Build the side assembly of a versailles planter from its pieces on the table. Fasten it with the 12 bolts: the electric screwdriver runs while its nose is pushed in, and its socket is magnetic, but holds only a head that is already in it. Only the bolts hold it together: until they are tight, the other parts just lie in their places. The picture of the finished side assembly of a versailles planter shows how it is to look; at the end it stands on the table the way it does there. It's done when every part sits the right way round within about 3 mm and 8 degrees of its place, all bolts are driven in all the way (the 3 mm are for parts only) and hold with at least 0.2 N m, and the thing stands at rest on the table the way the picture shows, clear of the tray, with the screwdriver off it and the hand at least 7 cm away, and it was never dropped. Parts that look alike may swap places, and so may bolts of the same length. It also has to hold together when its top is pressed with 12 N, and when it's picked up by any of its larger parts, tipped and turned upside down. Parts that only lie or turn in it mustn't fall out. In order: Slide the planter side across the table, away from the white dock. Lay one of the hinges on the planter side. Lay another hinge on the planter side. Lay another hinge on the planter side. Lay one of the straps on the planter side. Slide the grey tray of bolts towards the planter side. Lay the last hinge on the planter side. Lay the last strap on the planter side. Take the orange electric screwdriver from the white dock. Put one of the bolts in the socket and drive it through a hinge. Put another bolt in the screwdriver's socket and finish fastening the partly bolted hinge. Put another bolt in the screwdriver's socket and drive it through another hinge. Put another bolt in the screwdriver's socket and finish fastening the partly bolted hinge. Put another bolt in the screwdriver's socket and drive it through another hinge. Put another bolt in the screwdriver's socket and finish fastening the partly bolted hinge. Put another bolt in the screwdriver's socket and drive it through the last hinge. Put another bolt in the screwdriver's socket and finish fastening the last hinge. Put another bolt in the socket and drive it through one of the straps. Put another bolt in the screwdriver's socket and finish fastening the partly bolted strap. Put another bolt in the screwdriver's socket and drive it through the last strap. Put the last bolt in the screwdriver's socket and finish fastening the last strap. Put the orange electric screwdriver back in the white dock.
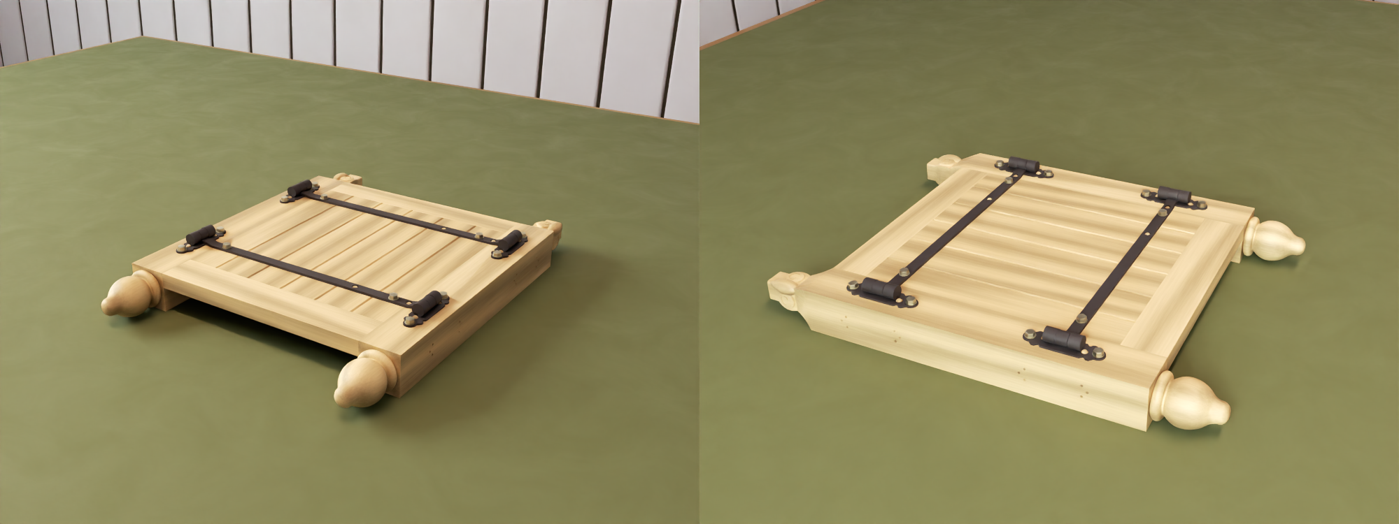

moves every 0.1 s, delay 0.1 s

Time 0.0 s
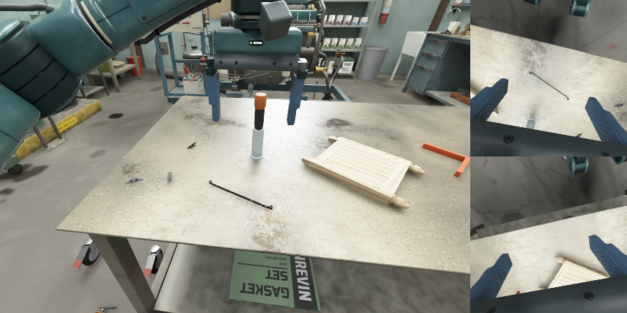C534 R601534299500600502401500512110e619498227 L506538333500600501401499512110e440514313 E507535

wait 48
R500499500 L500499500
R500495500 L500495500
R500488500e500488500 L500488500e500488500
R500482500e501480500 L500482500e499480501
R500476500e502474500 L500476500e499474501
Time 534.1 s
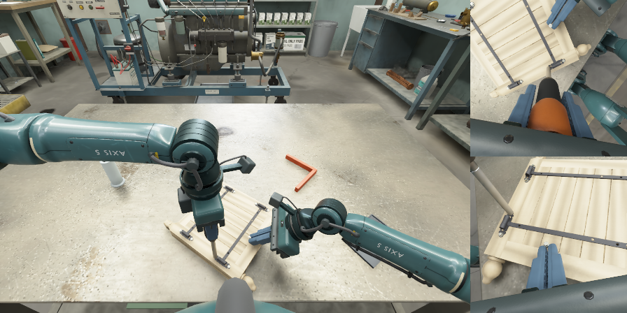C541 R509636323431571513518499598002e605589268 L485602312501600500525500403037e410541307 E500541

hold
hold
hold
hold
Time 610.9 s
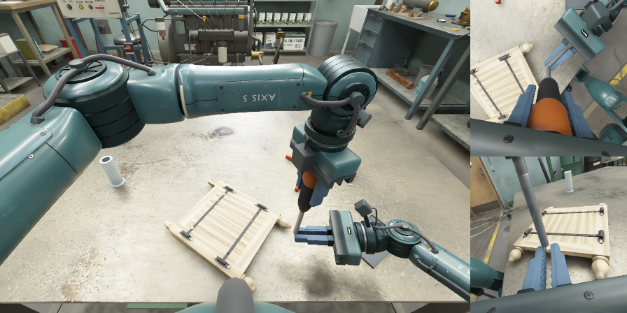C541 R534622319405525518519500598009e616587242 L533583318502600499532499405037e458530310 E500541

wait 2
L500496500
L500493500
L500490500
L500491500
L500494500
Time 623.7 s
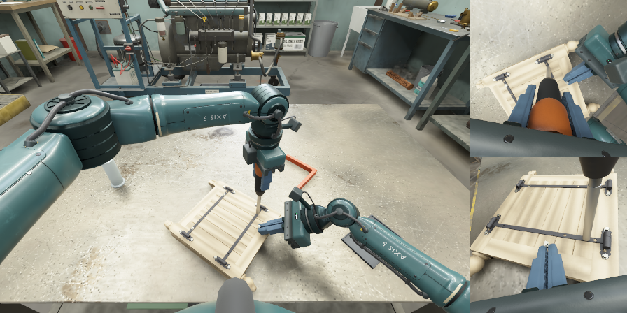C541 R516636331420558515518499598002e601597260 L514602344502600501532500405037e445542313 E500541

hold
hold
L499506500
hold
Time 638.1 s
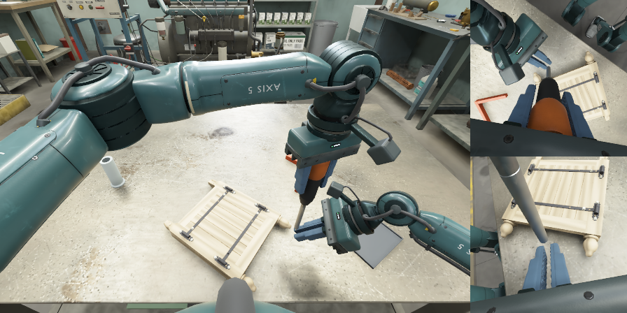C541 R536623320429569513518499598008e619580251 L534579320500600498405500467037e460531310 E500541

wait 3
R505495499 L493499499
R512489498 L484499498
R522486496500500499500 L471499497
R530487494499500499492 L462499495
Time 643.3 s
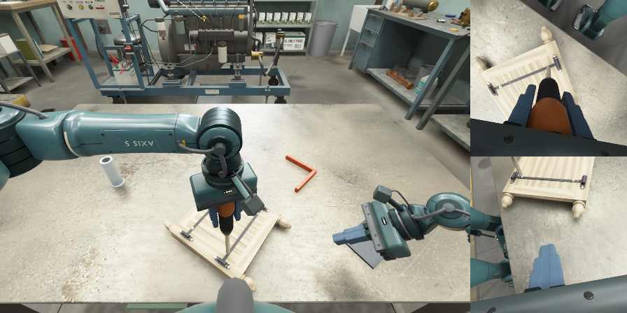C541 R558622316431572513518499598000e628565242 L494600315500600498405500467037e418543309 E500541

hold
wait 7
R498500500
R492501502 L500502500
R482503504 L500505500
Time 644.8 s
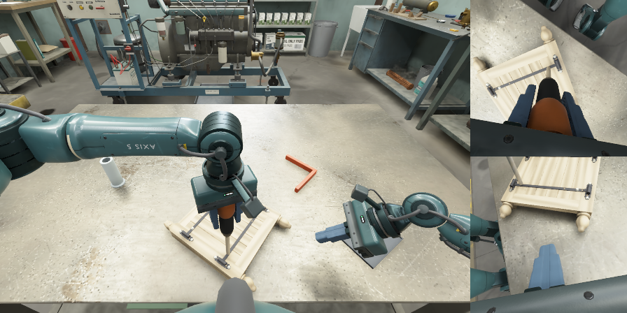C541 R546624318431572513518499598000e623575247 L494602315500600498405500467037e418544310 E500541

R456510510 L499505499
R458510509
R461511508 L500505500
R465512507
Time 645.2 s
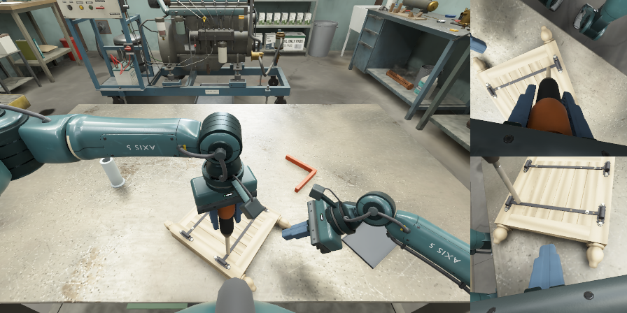C541 R528628322431572513518500598000e613587256 L494602315500600499405500467037e418545310 E500541

R469513506e475519511
R473512506
R482510503
R491508502
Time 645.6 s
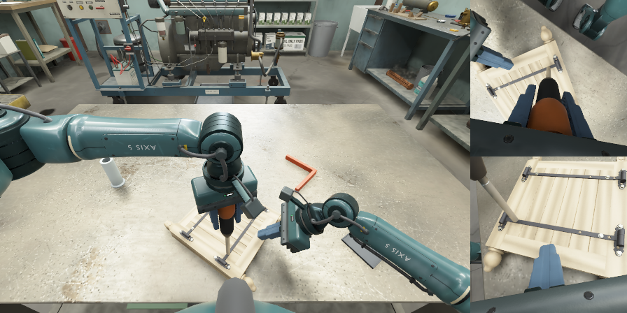C541 R514634325431571513518500598000e602595262 L494602315500600498405499467037e418545310 E500541

R497508501 L500505499
R499508500
R500505500
L499505500
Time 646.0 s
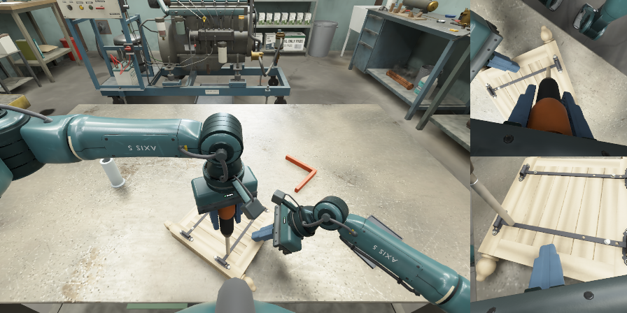C541 R511637326431571513518499598000e600597262 L494602315500600499405499467037e418545310 E500541

hold
hold
L500505500
hold
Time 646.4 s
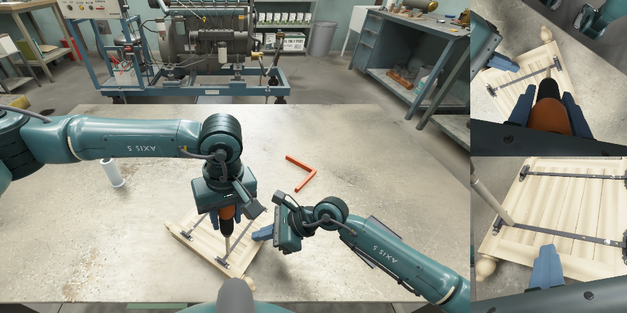C541 R511637326431571513518499598000e600597262 L494602315500600499405500467037e418545310 E500541

hold
hold
L499505500
hold
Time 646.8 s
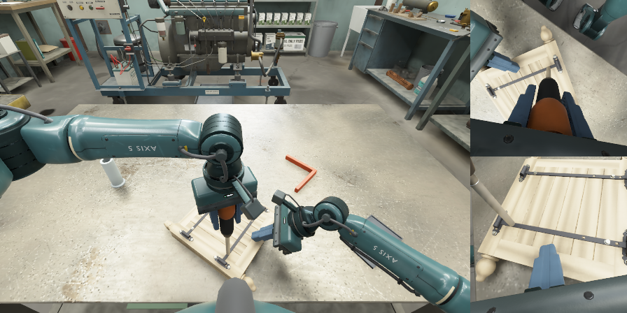C541 R511637326431571513518499598000e600597262 L494602315500600499405499467037e418545310 E500541

hold
hold
L500505500
hold
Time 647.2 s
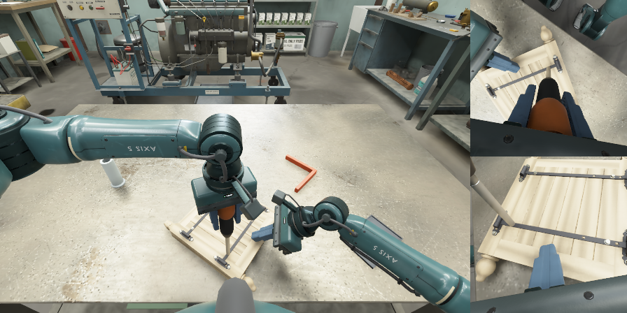C541 R511637326431571513518499598000e600597262 L494602315500600499405500467037e418545310 E500541

hold
L499505500
hold
hold
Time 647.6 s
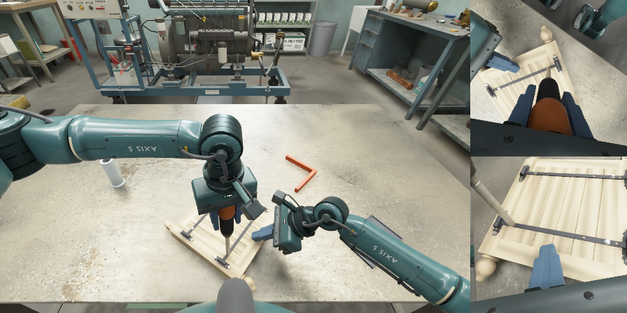C541 R511637326431571513518499598000e600597262 L494603315500600499405499467037e418545310 E500541

L500505500
hold
hold
hold
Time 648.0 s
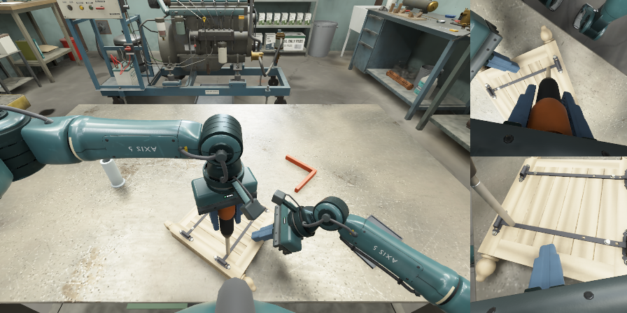C541 R511637326431571513518499598000e600597262 L494603315500600499405499467037e419545310 E500541

hold
hold
hold
hold
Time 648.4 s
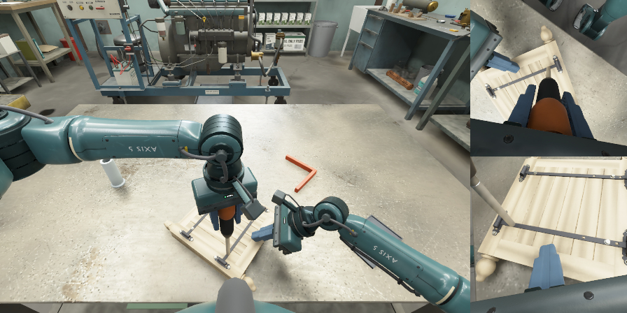C541 R511637326431571513518499598000e600597262 L494603315500600498406499467037e419545310 E500541

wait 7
L499503500
L500499500
L500496500
L500494500
L500490500
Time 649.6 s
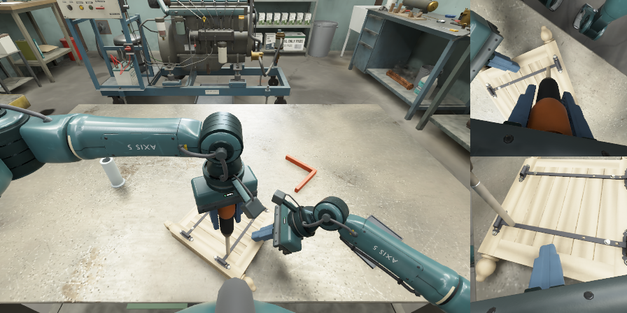C541 R511636326431571513518499598000e600597262 L494602315500600499405499467037e418544310 E500541

L500483500
R503500499 L500483500
R507495498 L500485500
R514487498 L500484500
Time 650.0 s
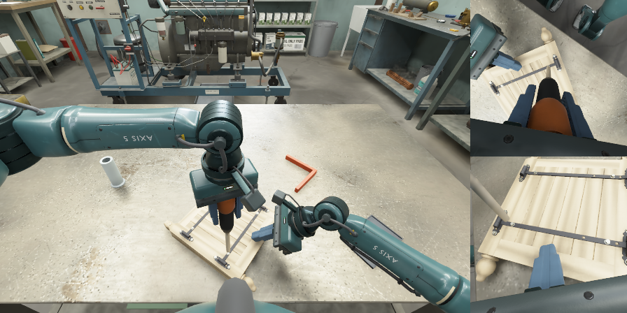C541 R512636326431571513518500598000e600596262 L494596315500600498405500467037e418542310 E500541

R521478497500500499500 L500481500
R528474495499500497514 L500481500
R533474493498500494508 L500484500
R537475493498500490513 L500490500
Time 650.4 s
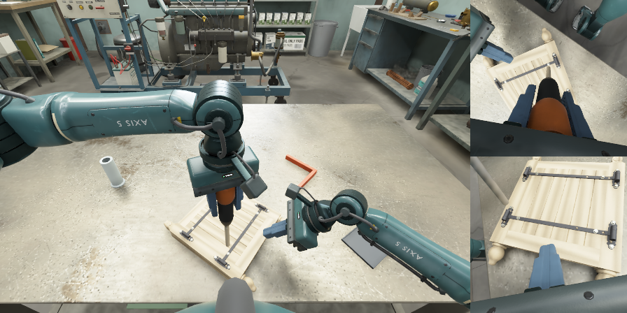C541 R520628324433573513518500598000e607591260 L494589315500600498405500467037e418538310 E500541

R539477493498500487500
R541479493497500486509
R542480493497500485500 L500499500
R541480493497499485506
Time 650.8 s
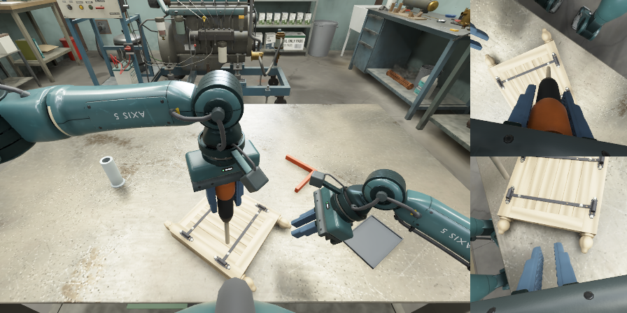C541 R537618321446584511519500598021e617579259 L494587315500600498405500467037e418537310 E500541

R538481493497499487500
R530485495498500489503
R521490497499500492500
R512495498499500495500
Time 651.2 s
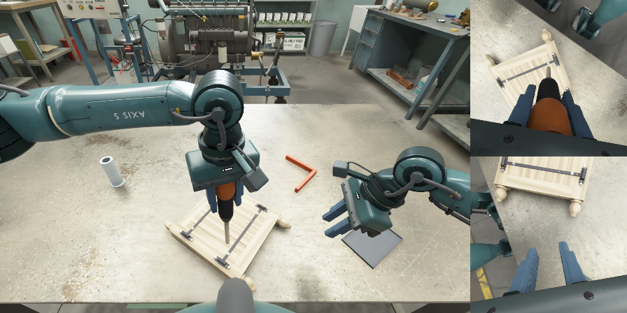C541 R553610318463593507518499598030e623569258 L494587315500600498405500467037e418537310 E500541

R505498499
hold
hold
R500500500
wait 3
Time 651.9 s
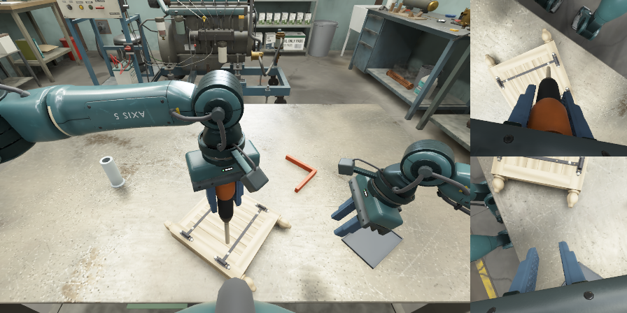C541 R556609317468594506518500598030e624568258 L494587315500600498405500467037e418537310 E500541

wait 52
L500498500
L498493501
L497487502
L493481503
L488477505
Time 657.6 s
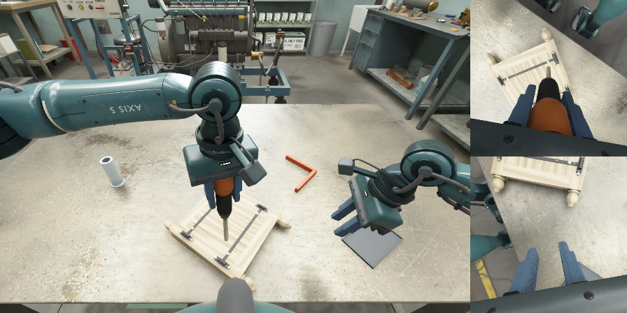C541 R556609317468594506518500598030e624568258 L493583316500600498405500468037e418536309 E500541

L481477509
L475481512
L473489514
L474495513
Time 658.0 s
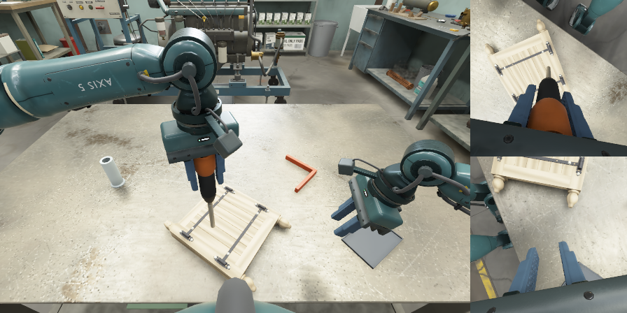C541 R556609317468594506518500598030e624568258 L484575320500600498405500467037e412532307 E500541

L479498510
L486499507
L493499504
hold
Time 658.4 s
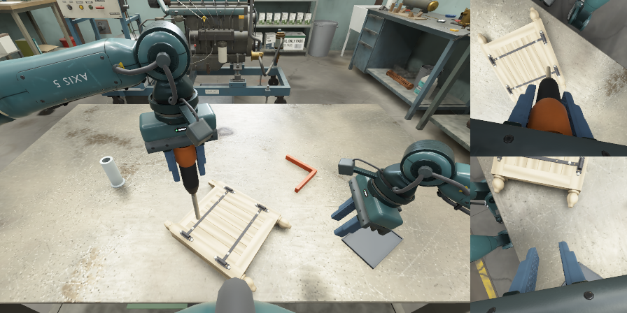C541 R556609317468594506518500598030e624568258 L476574324500600498405500468037e405533304 E500541

hold
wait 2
B500501498
B499506489
B498515475
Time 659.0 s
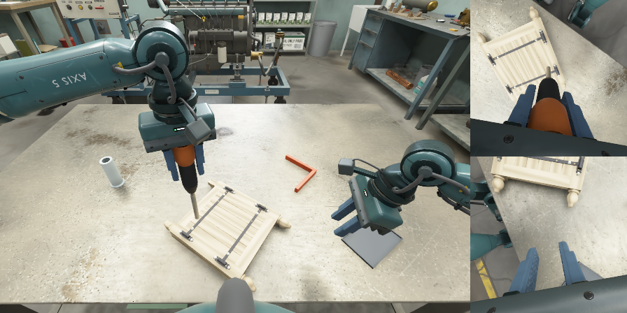C541 R556609317468594506518500598030e624568258 L476574324500600498405499467037e404533303 E500541

L499499499 B498523461
B498528451
B498531446
B497530447
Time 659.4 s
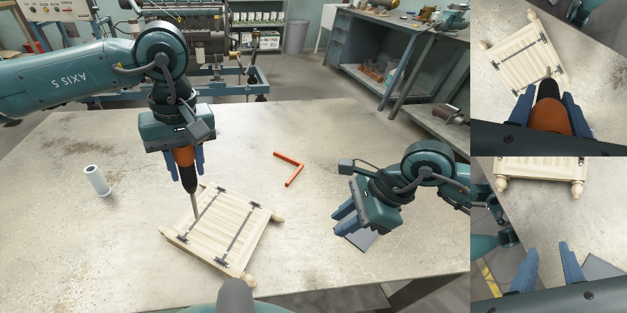C541 R556609317468594506518500598030e625568261 L476574324500600498405500467037e404533302 E500541

B498527454
B498521464
B499513477
hold
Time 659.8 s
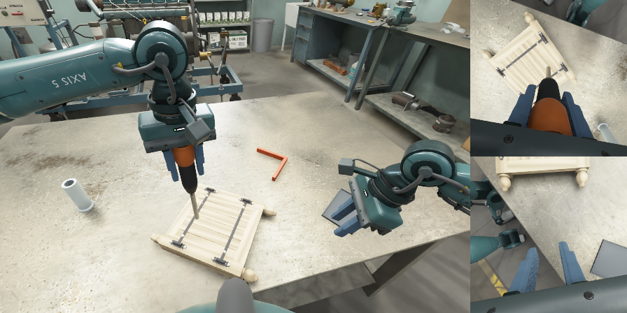C541 R556609317468594506518500598030e624568259 L476574324500600498405500467037e405533303 E500541

hold
hold
hold
hold
